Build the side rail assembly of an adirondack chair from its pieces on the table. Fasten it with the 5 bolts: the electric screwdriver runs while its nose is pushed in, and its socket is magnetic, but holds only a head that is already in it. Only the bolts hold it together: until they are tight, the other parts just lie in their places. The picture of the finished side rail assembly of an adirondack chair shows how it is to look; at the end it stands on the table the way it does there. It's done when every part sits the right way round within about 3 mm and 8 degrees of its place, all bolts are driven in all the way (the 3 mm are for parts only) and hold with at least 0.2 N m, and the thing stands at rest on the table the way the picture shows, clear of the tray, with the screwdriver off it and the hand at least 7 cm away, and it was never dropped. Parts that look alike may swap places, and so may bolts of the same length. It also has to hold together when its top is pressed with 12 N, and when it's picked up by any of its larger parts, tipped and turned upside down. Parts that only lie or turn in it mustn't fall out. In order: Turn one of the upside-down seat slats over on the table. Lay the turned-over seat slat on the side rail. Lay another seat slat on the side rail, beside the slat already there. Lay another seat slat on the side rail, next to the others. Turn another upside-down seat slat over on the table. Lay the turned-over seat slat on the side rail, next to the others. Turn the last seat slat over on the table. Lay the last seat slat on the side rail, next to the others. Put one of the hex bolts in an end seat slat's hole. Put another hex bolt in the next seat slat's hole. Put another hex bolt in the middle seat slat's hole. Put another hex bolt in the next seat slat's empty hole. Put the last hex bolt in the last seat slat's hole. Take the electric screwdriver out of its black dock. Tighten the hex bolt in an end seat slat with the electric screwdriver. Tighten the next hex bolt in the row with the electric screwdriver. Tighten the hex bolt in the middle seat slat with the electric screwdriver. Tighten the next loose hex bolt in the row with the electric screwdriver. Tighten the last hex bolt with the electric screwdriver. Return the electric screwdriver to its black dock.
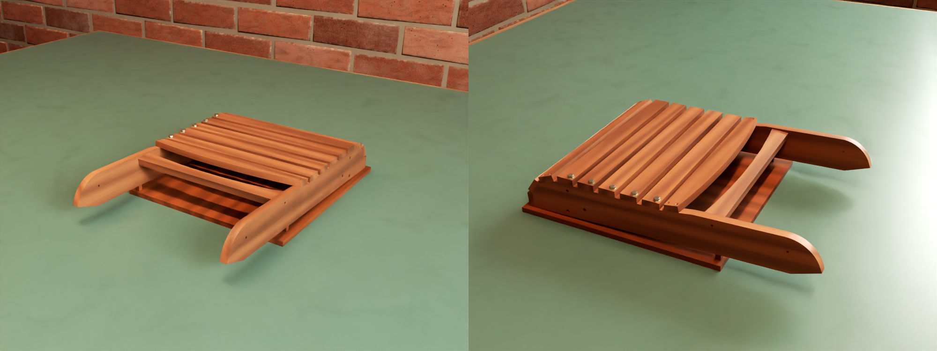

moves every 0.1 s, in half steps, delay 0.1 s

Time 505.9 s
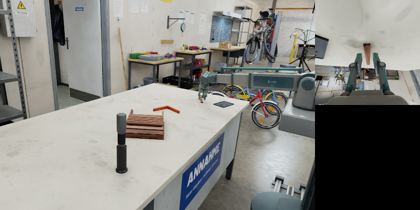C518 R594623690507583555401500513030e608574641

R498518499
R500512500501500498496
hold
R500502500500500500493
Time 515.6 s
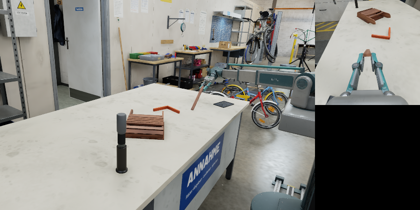C518 R590599669447548430420500560018e631569686

R520538527541500470500
R519538525539500469500
R517540524541500470500
R517542522540500472500
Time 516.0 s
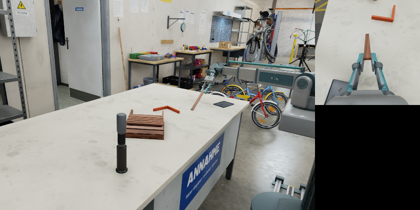C518 R593605673457571443420500560018e629563683

R516544519540500472500
R513544516540500472500
R511546515538500470500
R508546513538500470500
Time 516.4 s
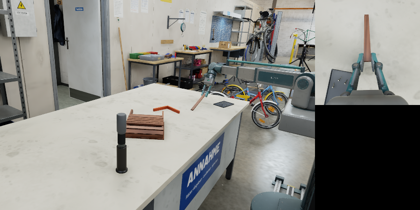C518 R595612676470587461420500560018e625562676

R506548509540500472500
R504548508540500472500
R504548505540500472500
R502546504536500474500
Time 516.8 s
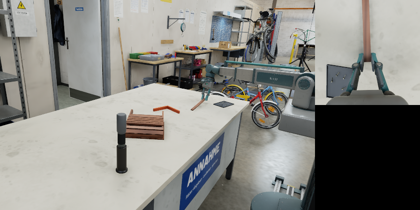C518 R596620677486597481420500560018e618564667

R500542500533500477500
R498532499525500481500
R498524499519500487500
hold
